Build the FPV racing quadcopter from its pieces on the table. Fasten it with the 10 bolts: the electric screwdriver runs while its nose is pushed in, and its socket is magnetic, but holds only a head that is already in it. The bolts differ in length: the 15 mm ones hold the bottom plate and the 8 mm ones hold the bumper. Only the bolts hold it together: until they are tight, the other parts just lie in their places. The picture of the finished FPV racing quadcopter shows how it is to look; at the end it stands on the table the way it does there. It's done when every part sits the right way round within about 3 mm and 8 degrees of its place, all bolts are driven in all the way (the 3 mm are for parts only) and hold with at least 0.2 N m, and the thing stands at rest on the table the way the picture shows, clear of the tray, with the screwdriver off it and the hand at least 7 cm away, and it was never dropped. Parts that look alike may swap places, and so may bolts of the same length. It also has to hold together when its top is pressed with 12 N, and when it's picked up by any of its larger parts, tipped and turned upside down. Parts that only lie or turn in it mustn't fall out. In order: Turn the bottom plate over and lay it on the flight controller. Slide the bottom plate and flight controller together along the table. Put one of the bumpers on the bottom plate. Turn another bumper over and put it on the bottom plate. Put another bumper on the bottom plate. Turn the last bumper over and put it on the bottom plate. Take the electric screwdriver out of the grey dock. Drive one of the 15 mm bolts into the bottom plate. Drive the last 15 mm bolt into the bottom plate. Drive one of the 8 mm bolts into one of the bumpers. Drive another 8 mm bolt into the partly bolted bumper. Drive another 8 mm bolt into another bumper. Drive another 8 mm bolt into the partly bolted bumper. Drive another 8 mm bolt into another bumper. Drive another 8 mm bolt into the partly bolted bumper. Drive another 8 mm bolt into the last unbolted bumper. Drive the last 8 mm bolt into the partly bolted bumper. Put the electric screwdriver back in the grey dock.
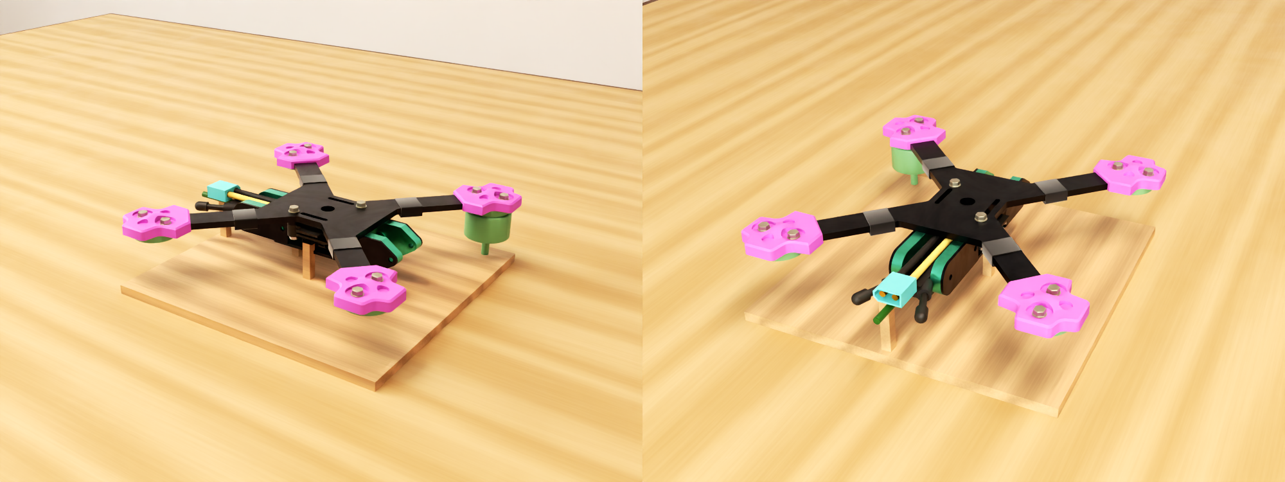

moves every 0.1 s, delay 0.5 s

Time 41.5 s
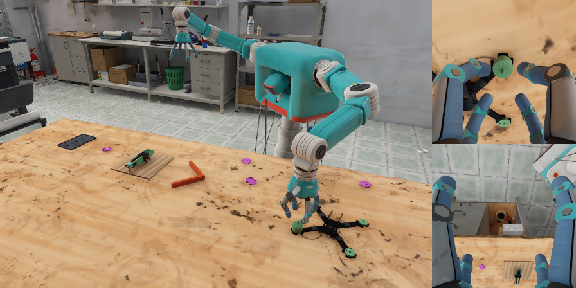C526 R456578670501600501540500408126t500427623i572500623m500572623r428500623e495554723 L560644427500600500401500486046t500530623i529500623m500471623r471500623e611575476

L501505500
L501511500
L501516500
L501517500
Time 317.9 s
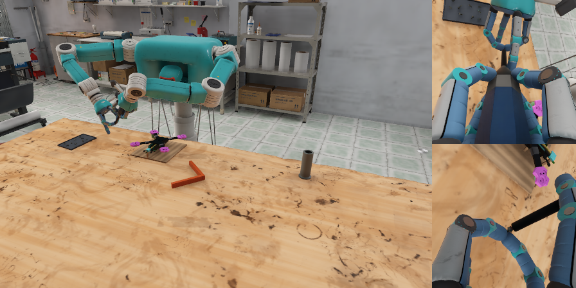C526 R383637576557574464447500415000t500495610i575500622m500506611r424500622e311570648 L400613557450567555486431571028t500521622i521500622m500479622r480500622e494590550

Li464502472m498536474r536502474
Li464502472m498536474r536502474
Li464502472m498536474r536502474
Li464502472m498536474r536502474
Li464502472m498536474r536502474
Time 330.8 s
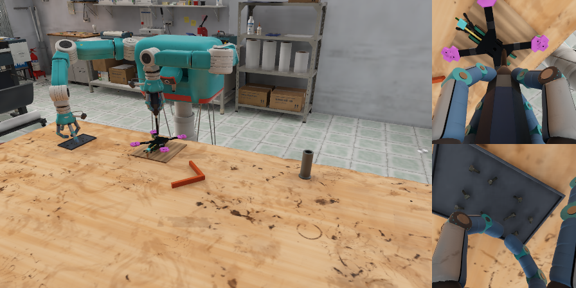C526 R327653576501600500427500431007t500490611i593500612m500510611r404500608e315565640 L434612565500600500413500549028t500521622i521500622m500479622r480500622e504558545

Li464503472m498536474r536503474
Li464503472m498536474r535503474
Li464503472m498536474r535503474
Li464503472m498536474r536503474
Li464503472m498536474r536503474
Li464503472m498536474r536503474
Li464503472m498536474r535503474
Li464503472m498536474r535503474
Li464503472m498536474r536503474
Li464503472m498536474r536503474
Li464503472m498536474r536503474
Li464503472m498536474r535503474
Li464503472m498536474r535503474
Li464503472m498536474r536503474
Li464503472m498536474r536503474
Li464503472m498536474r536503474
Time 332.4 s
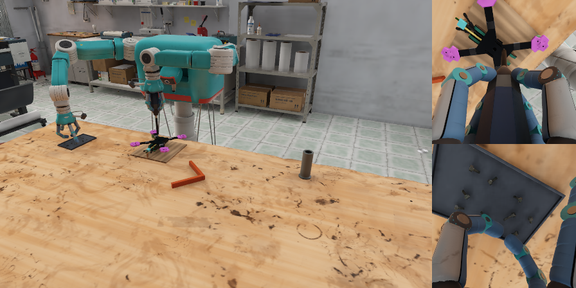C526 R327653576501600500427500431007t500490611i593500612m500510611r404500608e315565640 L434612565499600500413500549028t500521622i521500622m500479622r480500622e504558545

Li464503472m498536474r535503474
R500499501 Li464503472m498536474r535503474
R500501500500503500500 L500501501i464503472m498536474r536503474
R501504499500506501500 L500505501i464503472m498536474r536503474
R502509498500509501500 L500504500i464503472m498536474r536503474
R503512498500510500500 L500500501i464503472m498536474r535503474
R503512499500508500500 L500498501i464503472m498536474r535503474
R501509500500505500500 Li464503472m498536474r536503474
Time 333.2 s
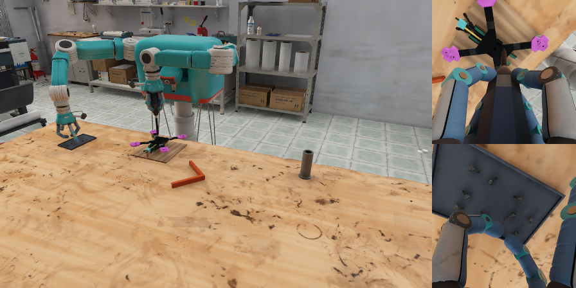C526 R327653576501600500427500431007t500490611i593500612m500510611r404500608e315565640 L434612565499600500413500549028t500521622i521500622m500479622r480500622e504558545

R500505500 Li464503472m498536474r535503474
R501503500500501500500 Li464503472m498536474r536503474
Li464503472m498536474r536503474
R500499501 Li464503472m498536474r536503474
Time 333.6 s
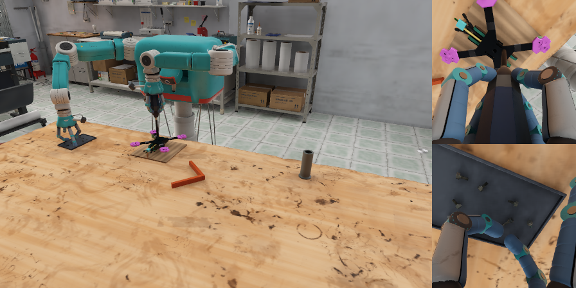C526 R328658575500600500419500441007t500490611i593500612m500510611r404500608e316569637 L433614564500600500413500549028t500521622i521500622m500479622r480500622e504559545

Li464503472m498536474r535503474
Li464503472m498536474r535503474
Li464503472m498536474r536503474
Li464503472m498536474r536503474
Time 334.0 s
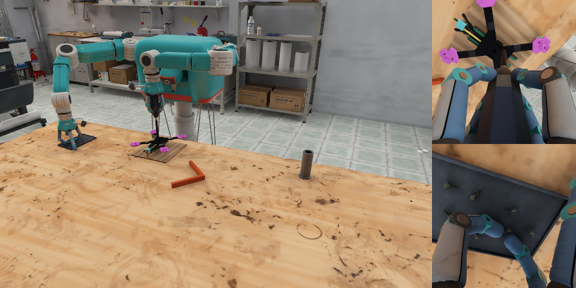C526 R328660575500600500417500444007t500490611i593500612m500510611r404500608e316570636 L433614564500600500413500549028t500521622i521500622m500479622r480500622e504559545

Li464503472m498536474r536503474
R500500501 L501499501i464503472m498536474r535503474
Rt500503500m500497500 L501500502i464503472m498536474r535503474
R500500501t500504500m500495500 L500501502i464503472m498536474r536503474
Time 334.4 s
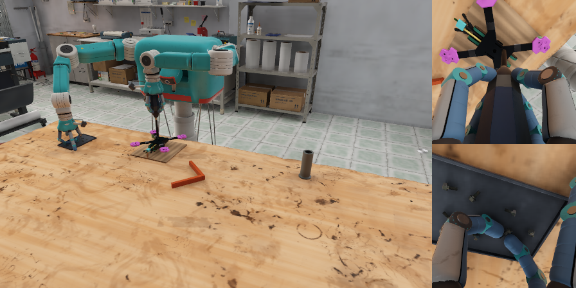C526 R328660575500600500417500444006t500490611i593500612m500510611r404500608e316570636 L433614564500600500413500549028t500521622i521500622m500479622r480500622e504559545

Rt500504500 L500501501i464503472m498536474r535503474
Rt500504501m500496501 L500501501i464503472m498536474r535503474
R500500502t500500499m500499500 L501501501i464503472m498536474r535503474
Rt500501499i502500499m500498498r503500503 L501501501i464503472m498536474r535503474
Ri500500499r505500504 L500503500i464503472m498536474r535503474
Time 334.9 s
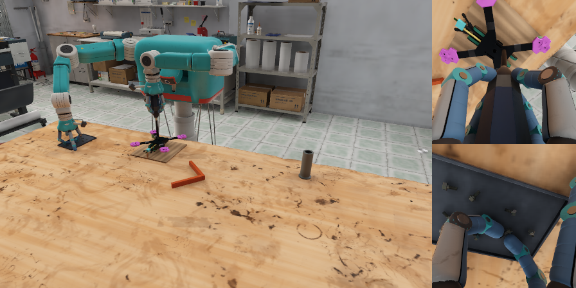C526 R328660575500600500417500444005t500491611i593500612m500510611r404500608e316570636 L434614564499600500413500549028t500521622i521500622m500479622r480500622e504559545

Rt500502499i499500501m500497498r505500504 L500503500i464503472m498536474r535503474
Ri497500502r504500503 L501504501t500474484i464503472m498536474r536503474
Ri495500504r505500503 L501504501i464503472m498536474r536503474
Ri497500503r504500503 L501504501500501500500i464503472m498536474r535503474
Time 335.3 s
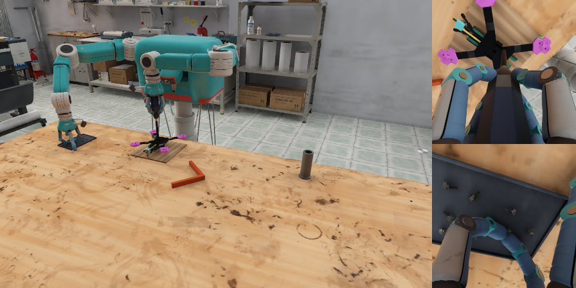C526 R328660575500600500417500444000t500494611i593500612m500506611r404500608e316570636 L434615565499600500413500549028t500521622i521500622m500479622r480500622e504560545

Ri497500502r504500503 L501505502i464503472m498536474r535503474
Ri499500501 L500506502i464503472m498536474r536503474
Ri501500499 Li464503472m498536474r535503474
L501506501i464503472m498536474r535503474
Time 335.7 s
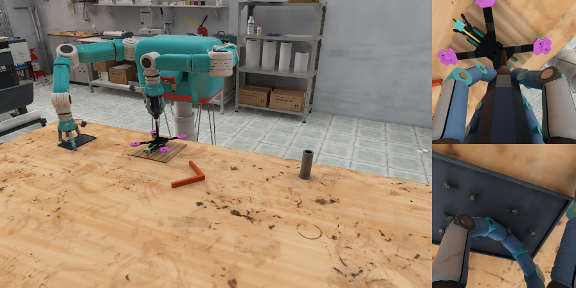C526 R328661575500600500417500444000t500494610i592500612m500506610r409500613e316570636 L433616564499600500413500549028t500520622i521500622m500479622r480500622e503560545

L501506501i464503472m498536474r535503474
Ri501500499 Li464503472m498536474r535503474
Li464503472m498536474r535503474
Rr502500501 Li464503472m498536474r535503474
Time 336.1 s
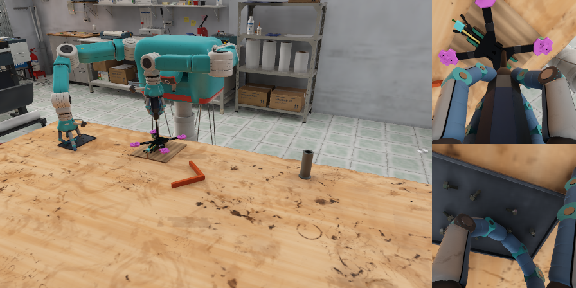C526 R328661575500600500417500444000t500494610i589500615m500506610r411500614e316570636 L433617565499600499413500550028t500520622i521500622m500479622r480500622e503561545

R500498500t500503499m500495497 Li464503472m498536474r535503474
R500496500i502500498r501500501 Li464503472m498536474r535503474
R500491500t500503498 Li464503472m498536474r535503474
R500487500t500504497m500493495r501500501 Li464503472m498536474r535503474
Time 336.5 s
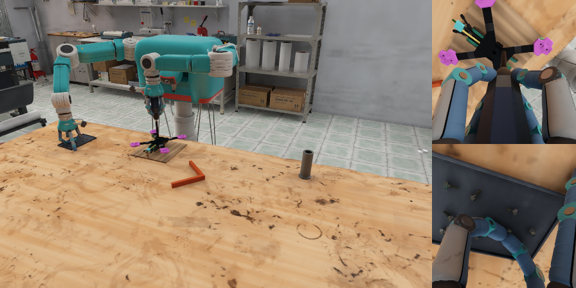C526 R328661575500600500417500444000t500494610i589500614m500506610r411500615e316570636 L433617565499600499413500550028t500520622i521500622m500479622r480500622e503561545

R501487500i503500498m500492495r502500501 Li464503472m498536474r535503474
R501490500t500505496i502500498m500491494 Li464503472m498536474r535503474
R500494500i502500499m500491493r502500501 Li464503472m498536474r535503474
Rt500506495m500490492r503500502 Li464503472m498536474r535503474
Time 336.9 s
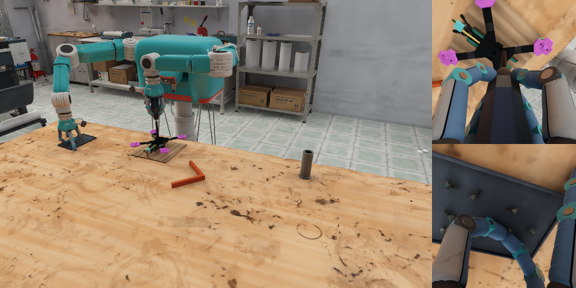C526 R328660575500600500417500444000t500495611i588500615m500506611r412500615e316569637 L433617565499600499413500550028t500520622i521500622m500479622r480500622e503561545

Rt500507495i497500502r504500502 Li464503472m498536474r535503474
Rt500507494m500489491r504500502 Li464503472m498536474r535503474
Rt500508494m500488490r504500502 Li464503472m498536474r535503474
Rt500508493i496500502m500487489r503500502 Li464503472m498536474r535503474
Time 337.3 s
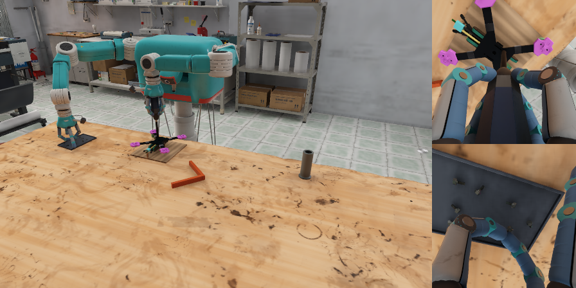C526 R328656575500600500417500444000t500495611i589500615m500505611r414500616e316567638 L433617565499600499413500550028t500520622i521500622m500479622r480500622e503561545

Ri496500503r503500502 Li464503472m498536473r535503474
Rt500509493i495500503m500486488r504500502 Li464503472m498536473r535503474
Ri495500503 Li464503472m498536474r535503474
Ri499500500r503500501 Li464503472m498536474r535503474
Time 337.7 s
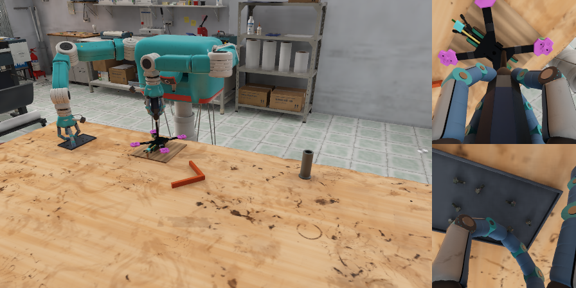C526 R328656575500600500417500444000t500495611i587500616m500505611r418500618e316567638 L433617565499600499413500550028t500520622i521500622m500479622r480500622e503561545

Ri499500500r502500501 Li464503472m498536474r535503474
Rt500508493i498500501m500487489 Li464503472m498536474r535503474
Rt500505496m500491493r499500500 Li464503472m498536474r535503474
Rt500502498i500500499m500495496r496500498 Li464503472m498536474r535503474
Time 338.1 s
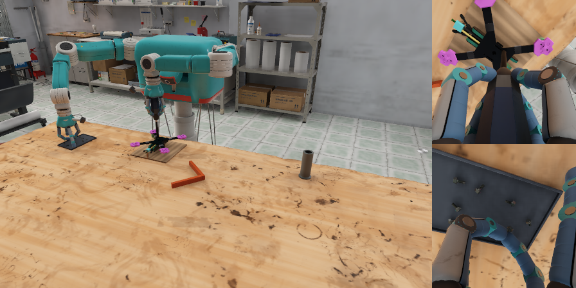C526 R328656575500600500417500444000t500495611i582500619m500505611r422500621e316567638 L433617565499600499413500550028t500520622i521500622m500479622r480500622e503561545

Ri504500497r493500496 Li464503472m498536474r535503474
Ri507500496r492500495 Li464503472m498536474r535503474
Ri507500496r492500496 Li464503472m498536474r535503474
Rt500503498i505500497r494500497 Li464503472m498536474r535503474
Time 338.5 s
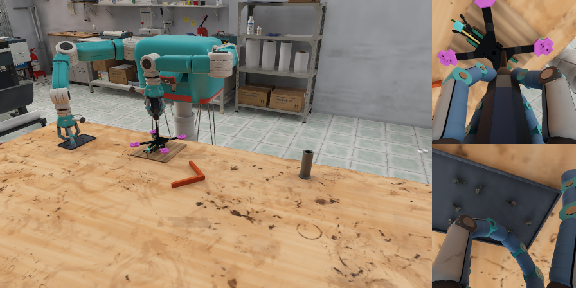C526 R328656575500600500417500444000t500496611i580500620m500505611r424500622e316567638 L433617565499600499413500550028t500520622i521500622m500479622r480500622e503561545

Ri503500498 Li464503472m498536474r535503474
Rr499500499 Li464503472m498536474r535503474
Rr498500499 Li464503472m498536473r535503474
Ri501500499r499500499 Li464503472m498536473r535503474
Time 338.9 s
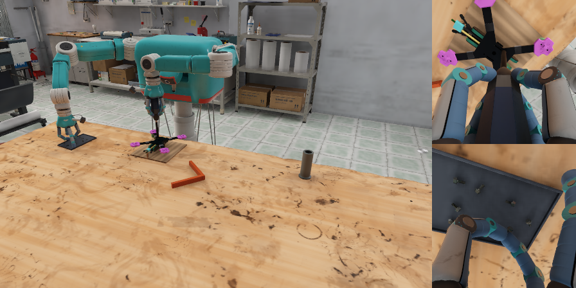C526 R328656575500600500417500444000t500495611i582500618m500505611r418500619e316567638 L433617565499600499413500550028t500520622i521500622m500479622r480500622e503561545

Li464503472m498536474r535503474
Rr499500499 Li464503472m498536474r535503474
Rr500500499 Li464503472m498536474r535503474
Rm500495497 Li464503472m498536473r535503474
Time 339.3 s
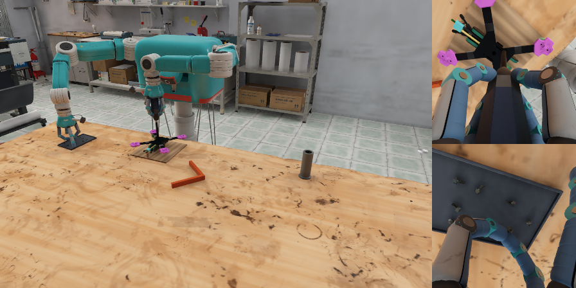C526 R328656575500600500417500444000t500496610i587500615m500505610r413500616e316567638 L433617565499600499413500550028t500520622i521500622m500479622r480500622e503561545

Li464503472m498536473r535503474
Li464503472m498536473r535503474
Li464503472m498536473r535503474
Rr499500500 Li464503472m498536473r535503474
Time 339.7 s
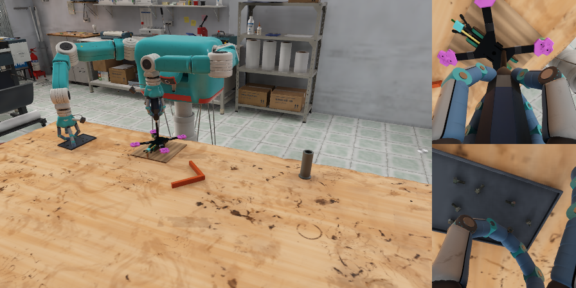C526 R328656575500600500417500444000t500496610i588500615m500505610r412500615e316567638 L433618565499600499413500550028t500520622i521500622m500479622r480500622e503561545

Rm500495496 Li464503472m498536473r535503474
Li464503472m498536473r535503474
Rr501500501 Li464503472m498536473r535503474
Li464503472m498536473r535503474
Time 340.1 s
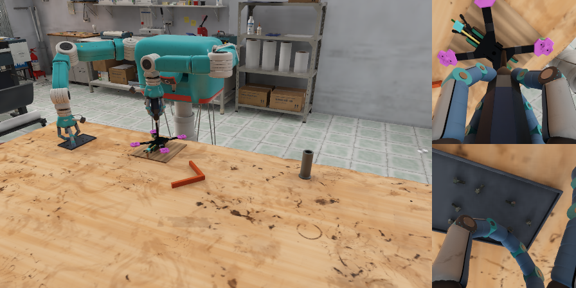C526 R328656575500600500417500444000t500496610i588500615m500505611r412500614e316567638 L433618565499600499413500550028t500520622i521500622m500479622r480500622e503561545

Li464503472m498536473r535503474
Rm500495497 Li464503472m498536473r535503474
Li464503472m498536473r535503474
Li464503472m498536473r535503474
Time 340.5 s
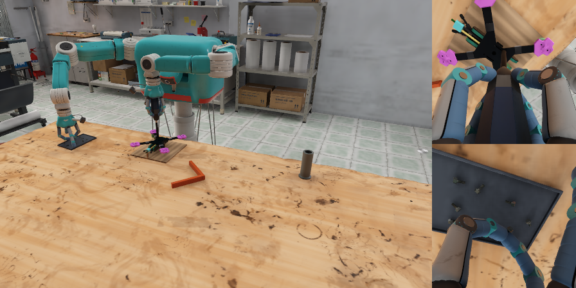C526 R328656575500600500417500444000t500496610i588500615m500504611r411500614e316567638 L433618565499600499413500550028t500521622i521500622m500479622r480500622e503561545

Rt500503498 Li464503472m498536473r535503474
Li464503472m498536473r535503474
Li464503472m498536473r535503474
Li464503472m498536473r535503474
R501496500 L501501501i464503472m498536473r535503474
R503489500499499499500 L502498500501500501500i464503472m498536473r535503474
R506481501498498498500 L504495499502500504500i464503472m498536473r535503474
R515472503496497495500 L509497498503500508500i464503472m498536473r535503474
R525466504494494491500 L513498496505500511500i464503472m498536473r535503474
R536470505491491488500 L516499494506500513500i464503472m498536473r535503474
R543479506489490486500 L517501494506500515500i464503472m498536473r535503474
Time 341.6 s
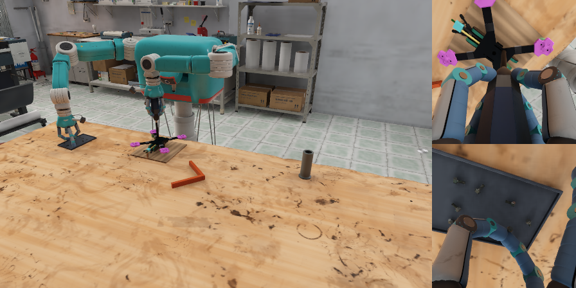C526 R328655575500600500417500444000t500496611i588500615m500504611r412500615e315566638 L433617565499600499413500550028t500521622i521500622m500479622r480500622e504561545

R546488506488489485500e494500515 L517501495506500514500i464503472m498536473r535503474
R547494506487489485500m500494496 L515501496505500512500i464503472m498536473r535503474
R547498505486490485500t500504497i499500501m500493495r501500501 L510499498503500508500i464503472m498536473r535503474
R547501506485490485500t500505497r502500501 L506497499502500504500i464503472m498536473r535503474
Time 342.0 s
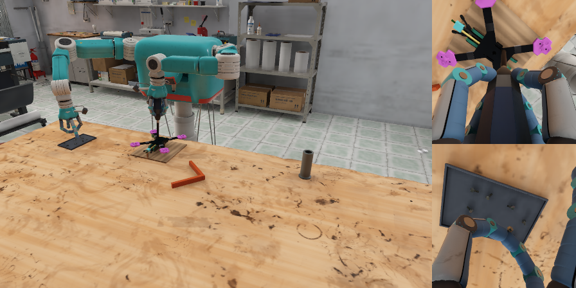C526 R336643576510599493421504438000t500496611i588500615m500504611r412500615e312561645 L437617563487599505414487549028t500521622i521500622m500479622r480500622e517564545

R545500505485490486500t500505496i498500502m500492494r503500502 L503494500501500502500i464503472m498536473r535503474
R542499504486492488500t500506496i497500502m500491493r503500502 L501492500i464503472m498536473r535503474
R532498504489494491500t500504497i497500502m500494495e500510500 L499490500500501500500i464503472m498536473r535503474
R520498503493496494500i499500501 L494489498501503501500i464503472m498536473r535503474
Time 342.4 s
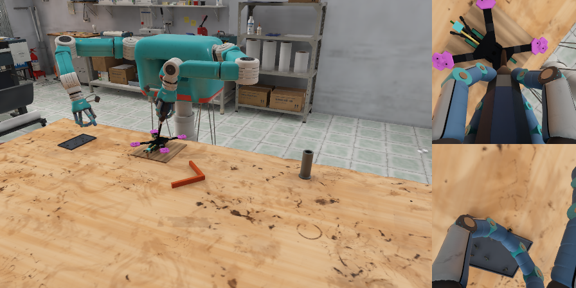C526 R354639577530593480432507427000t500496611i588500615m500504611r412500615e311562649 L443618561470595511418469548028t500521622i521500622m500479622r480500622e531568547

R509497501496498497500m500493495 L483488494503508504500i464503472m498536473r535503474
Rt500505496m500492494 L472487489504513506500i464503472m498536473r535503474
R500499501i499500500m500491493 L462490487505517509500i464503472m498536473r535503474
Rt500506495m500490492r501500501 L455493486506519511500i464503472m498536473r535503474
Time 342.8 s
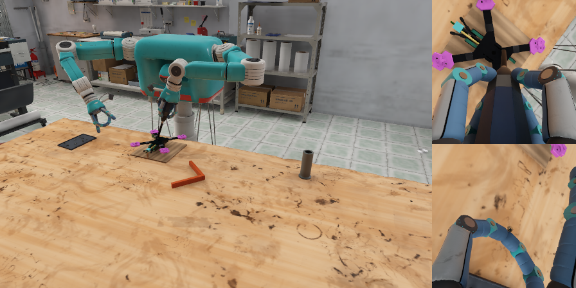C526 R376639579553578467445502417000t500496611i586500616m500504611r415500617e310570652 L444617560466593513420464547028t500521622i521500622m500479622r480500622e534568547

Rt500507495i499500501r502500501 L453494486506520513500i464503472m498536473r535503474
Rt500507494i497500502m500489491 L453494486505520515500i464503472m498536473r535503474
Rt500508494i496500502m500488490 L452494487505519516500i464503472m498536473r535503474
Rt500505496i499500500m500492494r502500501 L454496489504517516500i464503472m498536473r535503474
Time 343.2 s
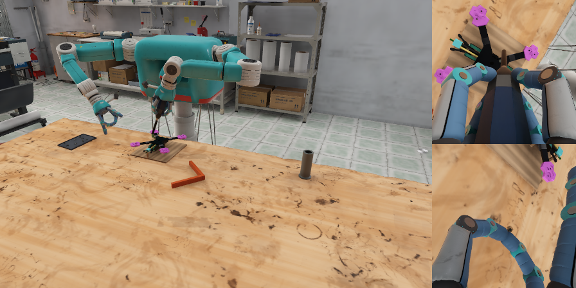C526 R380639579557574464447499415000t500496611i586500617m500504611r415500617e310570652 L435612557463590522430457556028t500521622i521500622m500479622r480500622e525571545

Rt500503497m500494496r499500499 L463500496503513514500i464503472m498536473r535503474
Ri504500498r497500498 L474503504502509511500i464503472m498536473r535503474
Rt500504497i504500498m500493495r496500497 L488504514501505506500i464503472m498536473r535503474
Rr497500498 L497504520500502503500i464503472m498536473r535503474
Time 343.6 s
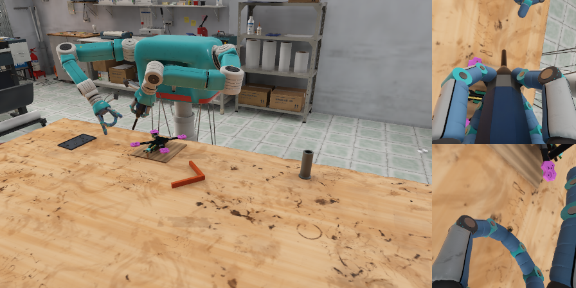C526 R380639579557574464447500415000t500496611i584500618m500504611r417500618e310570652 L415611551455579542459440569028t500521622i521500622m500479622r480500622e505579546

Rt500505496i500500499m500492494r499500500 L502504518i464503472m498536473r535503474
Rt500506495i499500500m500491493r501500501 L502502513i464503472m498536473r535503474
Ri498500501m500490492 L502500507i464503472m498536473r535503474
Rt500507495i498500502r503500502 Li464503472m498536473r535503474
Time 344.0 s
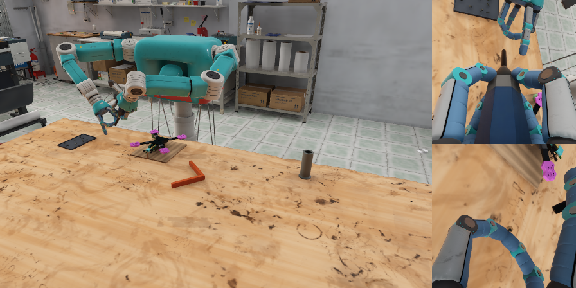C526 R380639579557574464447500415000t500496611i584500617m500504611r416500618e310570652 L400611551451568555483431570028t500521622i521500622m500479622r480500622e493584549

Rt500504497m500493495r502500501 Li464503472m498536473r535503474
Ri501500500m500494496r499500500 Li464503472m498536473r535503474
Ri502500498r497500498 Li464503472m498536473r535503474
Ri503500498m500493495 Li464503472m498536473r535503474
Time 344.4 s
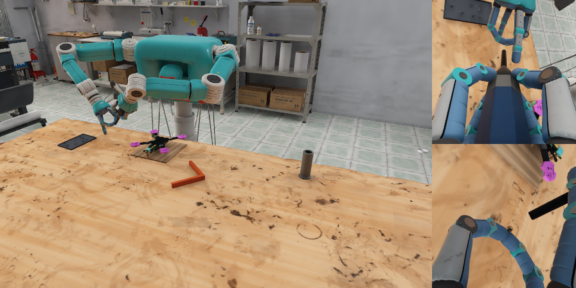C526 R380639579557574464447500415000t500496611i585500617m500504611r414500616e310570652 L400613557450567555485431571028t500521622i521500622m500479622r480500622e495586549

Rt500505496r497500498 Li464503472m498536473r535503474
Ri500500499m500492494r500500499 Li464503472m498536473r535503474
Rt500506495i499500501m500491493r501500501 Li464503472m498536473r535503474
Rt500504497m500494496r501500500 Li464503472m498536473r535503474
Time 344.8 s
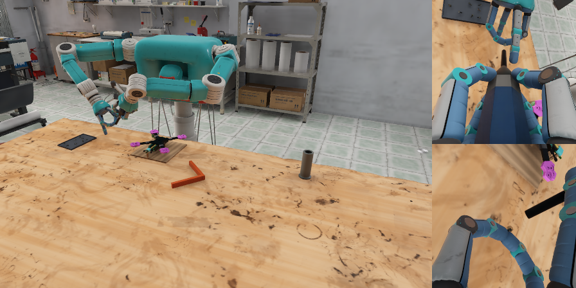C526 R380639579557574464447500415000t500496611i584500618m500504611r416500618e310570652 L400614557450567555485431571028t500521622i521500622m500479622r480500622e496586549

Ri501500500 Li464503472m498536473r535503474
Ri502500499r499500499 Li464503472m498536473r535503474
Ri504500497m500493495 Li464503472m498536473r535503474
Rt500505496m500492494 Li464503472m498536473r535503474
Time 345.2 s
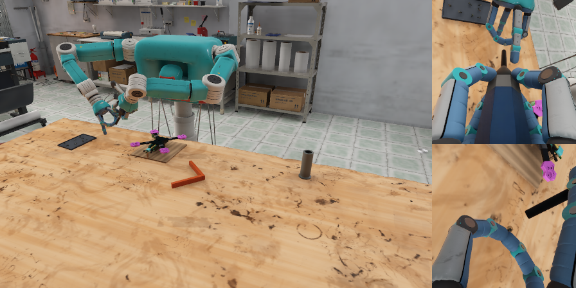C526 R380639579557574464447500415000t500496611i586500616m500504611r414500616e310570652 L400614557450567555485431571028t500521622i521500622m500479622r480500622e496586549

Rm500491493r501500501 Li464503472m498536473r535503474
Rt500504497m500494496 Li464503472m498536473r535503474
Rr501500500 Li464503472m498536473r535503474
Ri502500498r499500499 Li464503472m498536473r535503474
Li464503472m498536473r535503474
Ri503500498r498500499 Li464503472m498536473r535503474
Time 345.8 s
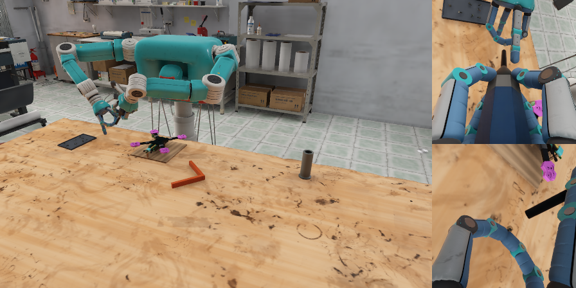C526 R380639579557574464447500415000t500496611i589500615m500504612r414500616e310570652 L400614557450567555485431571028t500521622i521500622m500479622r480500622e496586549

R503497499 Li464503472m498536473r535503474
R507496496r499500499 Li464503472m498536473r535503474
R509496493 Li464503472m498536473r535503474
R508496493 Li464503472m498536473r535503474
R506496496m500494495 Li464503472m498536473r535503474
R503496498t500505496m500493494r500500501 Li464503472m498536473r535503474
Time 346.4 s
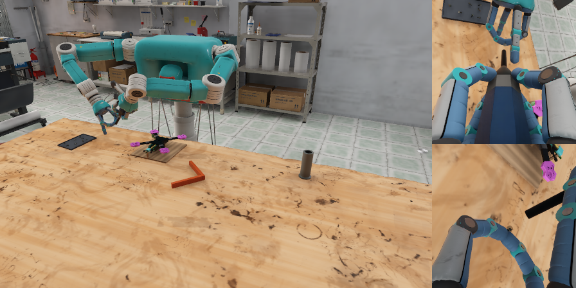C526 R380639579557574464447500415000t500496611i588500615m500504612r413500615e310570652 L400614557450567555485431571028t500521622i521500622m500479622r480500622e496586549

R502496500i500500499r501500501 Li464503472m498536473r535503474
R502497500t500504497m500494496 Li464503472m498536473r535503474
Ri501500499r501500500 Li464503472m498536473r535503474
R501498500 Li464503472m498536473r535503474
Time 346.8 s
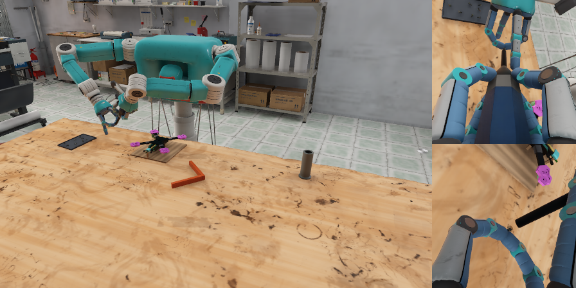C526 R383638576557574464447500415000t500496611i591500613m500504612r412500614e311570648 L400614557450567555485431571028t500521622i521500622m500479622r480500622e496586549

Rm500494495 Li464503472m498536473r535503474
R500498501 Li464503472m498536473r535503474
Li464503472m498536473r535503474
Li464503472m498536473r535503474
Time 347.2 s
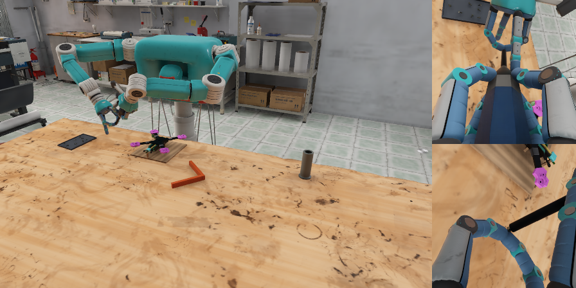C526 R384637576557574464447500415000t500496611i589500615m500504612r413500615e311570647 L400614557450567555485431571028t500521622i521500622m500479622r480500622e496586549

R501498501 Li464503472m498536473r535503474
Li464503472m498536473r535503474
R502497500 Li464503472m498536473r535503474
R502497500 Li464503472m498536473r535503474
